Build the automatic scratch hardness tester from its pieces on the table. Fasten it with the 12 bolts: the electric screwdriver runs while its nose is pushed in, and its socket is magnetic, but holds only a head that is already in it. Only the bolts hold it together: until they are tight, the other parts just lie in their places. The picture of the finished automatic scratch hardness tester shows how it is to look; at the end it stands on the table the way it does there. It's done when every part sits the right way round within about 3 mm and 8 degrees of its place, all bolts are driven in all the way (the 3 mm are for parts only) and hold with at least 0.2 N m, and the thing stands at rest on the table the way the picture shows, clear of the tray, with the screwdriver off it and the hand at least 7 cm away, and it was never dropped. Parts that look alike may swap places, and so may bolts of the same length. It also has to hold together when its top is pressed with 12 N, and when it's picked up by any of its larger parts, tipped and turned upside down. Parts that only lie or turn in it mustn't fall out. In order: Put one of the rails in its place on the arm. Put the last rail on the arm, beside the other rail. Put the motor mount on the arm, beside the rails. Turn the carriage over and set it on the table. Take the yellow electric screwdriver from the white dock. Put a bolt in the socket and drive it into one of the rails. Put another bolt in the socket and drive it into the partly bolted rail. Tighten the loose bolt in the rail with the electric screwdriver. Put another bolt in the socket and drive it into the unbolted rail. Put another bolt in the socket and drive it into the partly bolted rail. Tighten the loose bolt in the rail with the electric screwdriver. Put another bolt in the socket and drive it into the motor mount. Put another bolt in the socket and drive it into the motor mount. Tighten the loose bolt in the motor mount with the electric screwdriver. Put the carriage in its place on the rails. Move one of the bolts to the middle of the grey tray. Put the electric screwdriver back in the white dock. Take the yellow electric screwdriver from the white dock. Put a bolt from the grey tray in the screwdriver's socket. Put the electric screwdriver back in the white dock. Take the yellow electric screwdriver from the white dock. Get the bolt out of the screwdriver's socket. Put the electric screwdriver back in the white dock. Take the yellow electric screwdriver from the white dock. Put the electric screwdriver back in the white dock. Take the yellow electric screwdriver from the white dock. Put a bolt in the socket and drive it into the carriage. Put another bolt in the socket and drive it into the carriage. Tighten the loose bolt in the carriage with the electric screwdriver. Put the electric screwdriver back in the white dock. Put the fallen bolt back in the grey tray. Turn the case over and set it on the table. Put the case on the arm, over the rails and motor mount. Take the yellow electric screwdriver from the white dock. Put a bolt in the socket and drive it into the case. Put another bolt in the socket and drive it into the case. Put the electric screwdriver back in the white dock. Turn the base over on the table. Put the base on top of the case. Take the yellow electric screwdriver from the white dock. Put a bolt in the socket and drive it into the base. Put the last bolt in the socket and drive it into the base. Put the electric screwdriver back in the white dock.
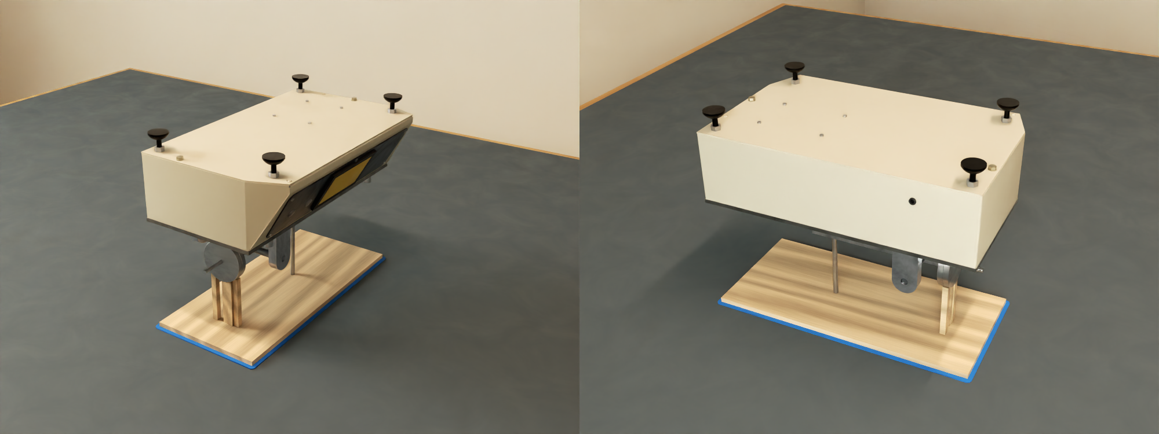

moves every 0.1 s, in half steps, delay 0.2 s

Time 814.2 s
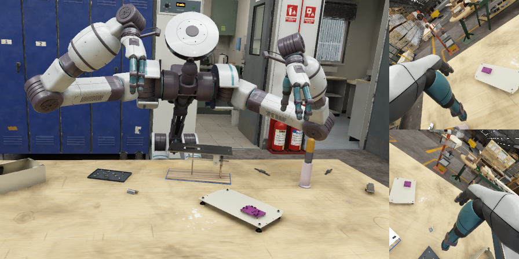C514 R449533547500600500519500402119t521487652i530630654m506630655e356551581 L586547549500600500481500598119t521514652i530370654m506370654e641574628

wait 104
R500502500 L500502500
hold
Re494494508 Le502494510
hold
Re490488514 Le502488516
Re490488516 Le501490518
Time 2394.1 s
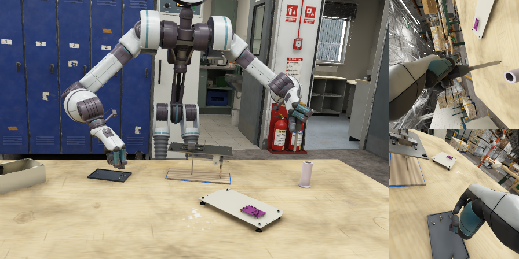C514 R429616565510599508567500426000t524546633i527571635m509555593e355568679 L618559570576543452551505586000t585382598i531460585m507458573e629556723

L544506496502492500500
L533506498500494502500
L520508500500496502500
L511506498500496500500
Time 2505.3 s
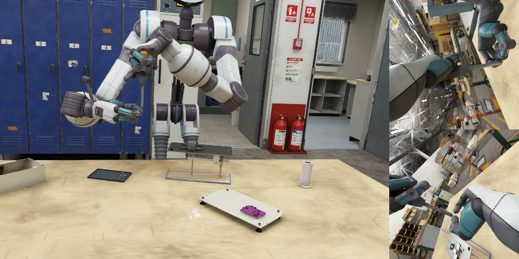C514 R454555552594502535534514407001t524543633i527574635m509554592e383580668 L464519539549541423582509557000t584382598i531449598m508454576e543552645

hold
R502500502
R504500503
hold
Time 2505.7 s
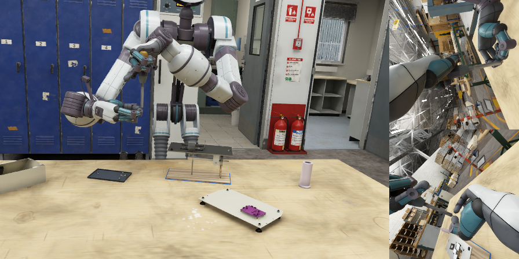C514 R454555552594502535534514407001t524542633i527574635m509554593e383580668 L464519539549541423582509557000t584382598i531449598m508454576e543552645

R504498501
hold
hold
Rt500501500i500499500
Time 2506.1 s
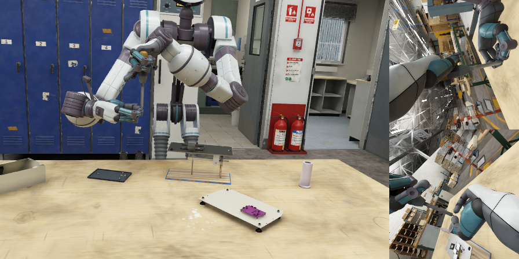C514 R454555552594502535534514407001t524542633i527574635m509554593e383580668 L464519539549541423582509557000t584382598i531449598m508454576e543552645

Rt500504500i500496500
Rt500505500i500495500
Ri501495500
Rt500503500i501495500
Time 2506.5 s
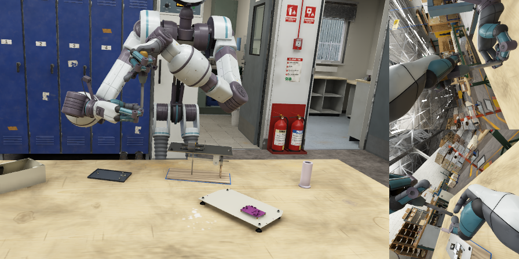C514 R454555552594502535534514407000t524543633i527573635m509554593e383580668 L464519539549541423582509557000t584382598i531449598m508454576e543552645

Rt500503500i500495500
Rt500503500i500496500
Rt500504500i500498500
Rt501501499i501498499m500500499
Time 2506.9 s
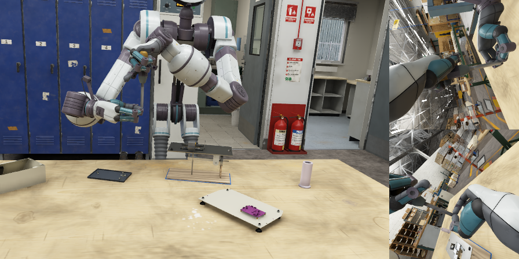C514 R454555552594502535534514407000t524548633i528567636m509554593e383580668 L464519539549541423582509557000t584382598i531449598m508454576e543552645

Rt501503497i501495497m500500497
Rt501501498i501497498m500499496
Rt500503499i500497499m500500496
Rm500500497
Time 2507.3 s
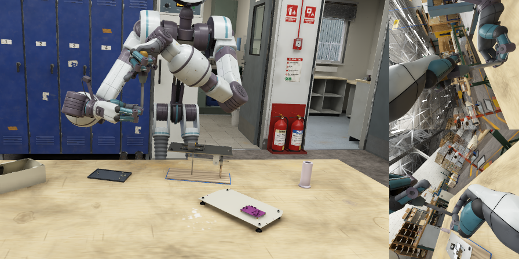C514 R454555552594502535534514407000t524549633i528565635m509554592e383580668 L464519539548541423582509557000t584382598i531449598m508454575e543552645

Rm500501498
L500500502500500500500
hold
hold
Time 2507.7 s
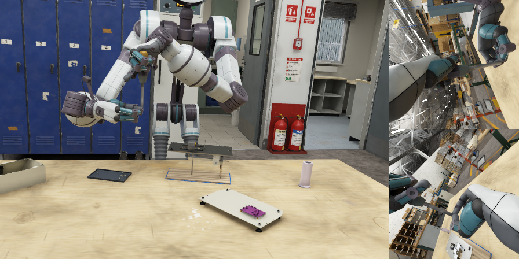C514 R454555552594502535534514407000t524549633i528565636m509554587e383580668 L464519539548542423582509557000t584382598i531449598m508454575e543552645

Rt501503498
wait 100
Ri500498499
hold
hold
hold
hold
hold
hold
Rm500500501
hold
hold
hold
hold
hold
hold
hold
hold
hold
hold
hold
hold
hold
hold
hold
hold
R500500500
hold
R500502502t501504497
hold
R500504500
hold
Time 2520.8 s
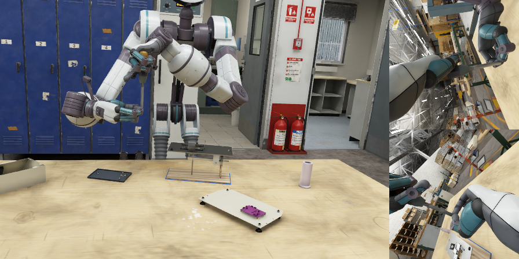C514 R454556552594502535534514407000t524549633i528565635m509554588e383580668 L464519539549541423582509557000t584382598i531449598m508454575e543552645

Rt501504498
R500502500
hold
hold
hold
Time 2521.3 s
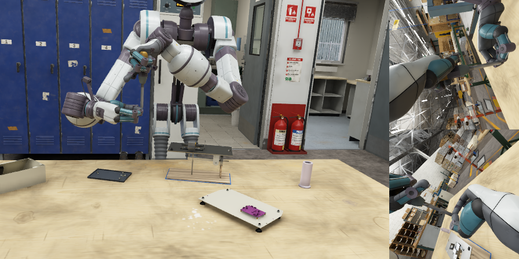C514 R454556552594502535534514407000t525549633i528565635m509554588e383581668 L464519539549541423582509557000t584382598i531449598m508454575e543552645

hold
hold
hold
L500498500
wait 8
R500502500
hold
R500504502
hold
R502502500
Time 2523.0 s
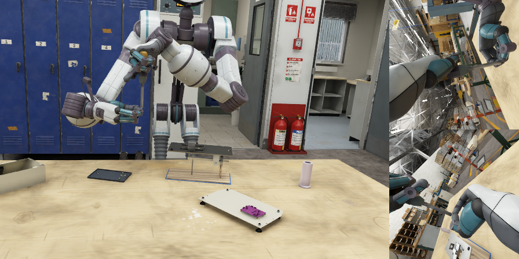C514 R454556552594502535534514407000t525549633i528564635m509554588e383581668 L464519539549541423582509557000t584382598i531449598m508454575e543552645

Ri501497499
hold
hold
R500500502
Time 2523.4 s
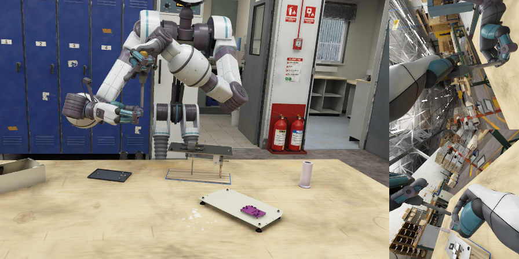C514 R455557552594502535534514407000t525550633i528564635m509554588e384581668 L464519539549541423582509557000t584382598i531449598m508454575e543552645

hold
hold
Rt500503498
hold
hold
hold
hold
hold
hold
hold
hold
hold
hold
hold
hold
hold
hold
hold
hold
hold
hold
hold
hold
hold
hold
hold
hold
hold
hold
hold
hold
hold
hold
hold
hold
hold
hold
hold
hold
hold
hold
hold
hold
hold
hold
hold
hold
Li500500494
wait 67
R500502500
R500506500
R500512500
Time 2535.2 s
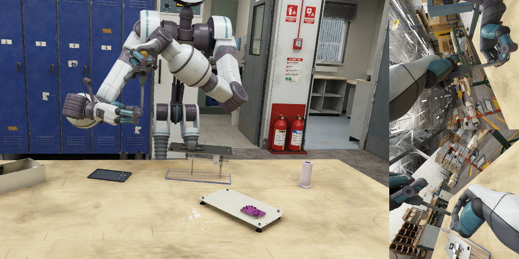C514 R455557552594502535534514407000t525550633i529563635m509554588e384581668 L464519539548542423582509557000t584382598i531450598m508454575e543552645

R500524500i500499499
R500538502t500503499
R502554502t500499499i499504500m500500502
R502566502t499494500i498509501m500500504
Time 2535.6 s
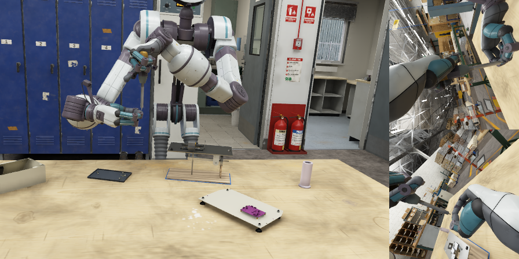C514 R454560552594502535534514407000t525550633i529563634m509554588e384581669 L464519539549541423582509557000t584382598i531450598m508454575e543552645

R504574503t499492501i498511501m499500505
R512568500t500493501
R529552497
R549530497
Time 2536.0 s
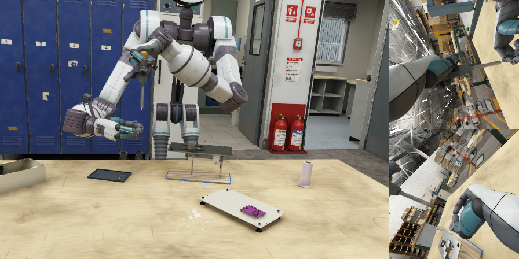C514 R455573552594502535534514407000t524545633i527571635m509554592e387584671 L464519539549541423582509557000t584382598i531450598m508454575e543552645

R564514496
R574502496e527508495
R580498497
R576498498
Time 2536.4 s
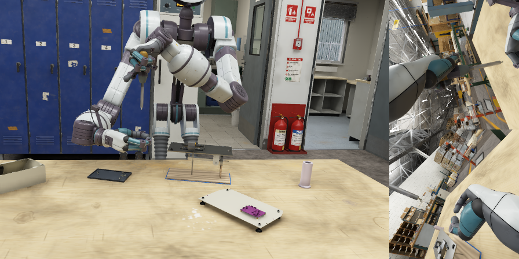C514 R464581552594502535534514407002t524542633i527575635m508554593e394586670 L464519539549541423582509557000t584382598i531450598m508454575e543552645

R570498495
R559498491
R547498491500502500500
R532498492
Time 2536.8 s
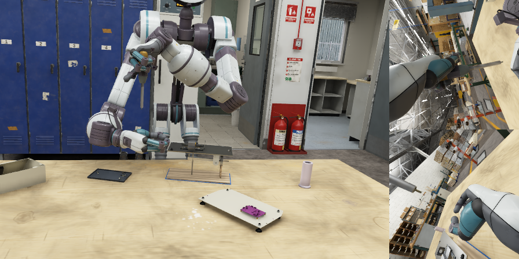C514 R480581551594502535534514407002t524542633i527575635m508554593e401588668 L464519539549541423582509557000t584382598i531450598m508454575e543552645

R520502494
R511502496
R504500499
R502498500
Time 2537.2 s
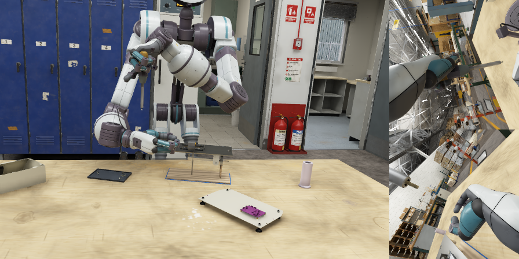C514 R488581549594502534534514407002t524542633i527575635m508554593e405588666 L464519539549541423582509557000t584382598i531450598m508454575e543552645

hold
hold
hold
hold
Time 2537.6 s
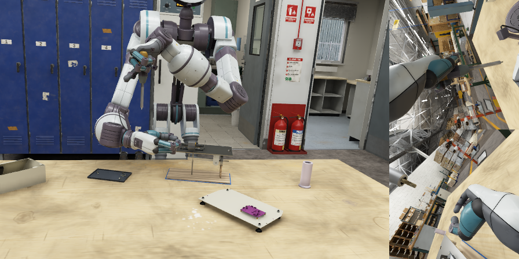C514 R488581549594502534534514407002t524542633i527575635m508554593e406588666 L464519539549541423582509557000t584382598i531450598m508454575e543552645

hold
hold
hold
hold
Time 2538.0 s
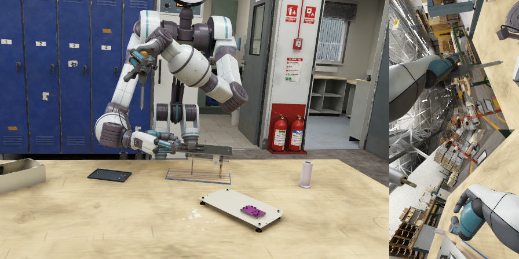C514 R488581549594502534534514407002t524542633i527575635m508554593e406588666 L464519539549541423582509557000t584382598i531450598m508454575e543552645

hold
hold
hold
hold
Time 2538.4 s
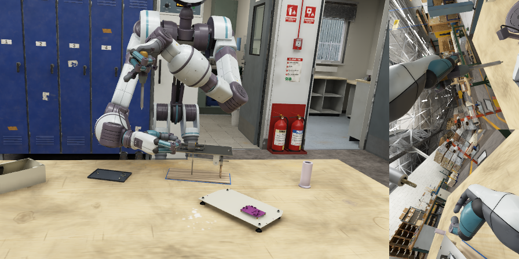C514 R488581549594502534534514407002t524542633i527575635m508554593e406588666 L464519539549541423582509557000t584382598i531450598m508454575e543552645

hold
hold
hold
hold
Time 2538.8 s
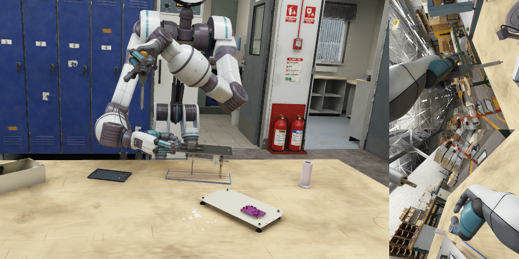C514 R488581549594502534534514407002t524542633i527575635m508554593e406588666 L464519539549541423582509557000t584382598i531450598m508454575e543552645

hold
hold
hold
hold
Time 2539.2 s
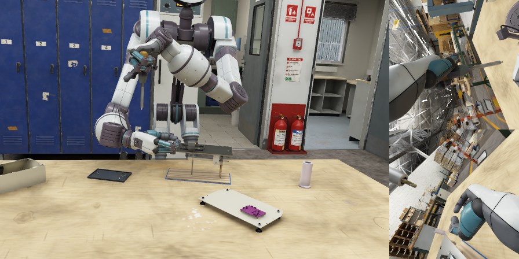C514 R488581549594502534534514407002t524542633i527575635m508554593e406588666 L464519539549541423582509557000t584382598i531450598m508454575e543552645

hold
hold
hold
hold
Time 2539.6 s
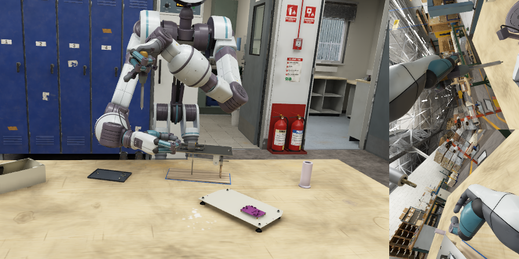C514 R488581549594502534534514407002t524542633i527575635m508554593e406588666 L464519539549541423582509557000t584382598i531450598m508454575e543552645

hold
hold
hold
hold
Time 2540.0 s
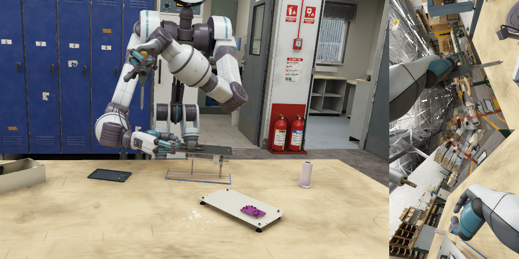C514 R488581549594502534534514407002t524542633i527575635m508554593e406588666 L464519539549541423582509557000t584382598i531450598m508454575e543552645

hold
hold
hold
hold
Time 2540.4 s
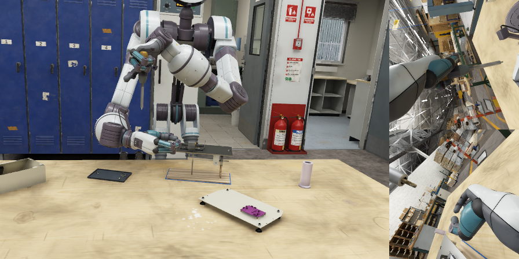C514 R488581549594502534534514407002t524542633i527575635m508554593e406588666 L464519539549541423582509557000t584382598i531450598m508454575e543552645

hold
hold
hold
hold
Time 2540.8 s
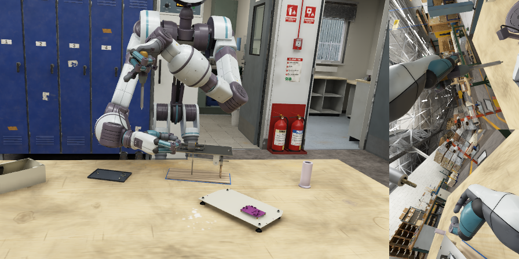C514 R488581549594502534534514407002t524542633i527575635m508554593e406588666 L464519539549541423582509557000t584382598i531450598m508454575e543552645

hold
hold
hold
hold
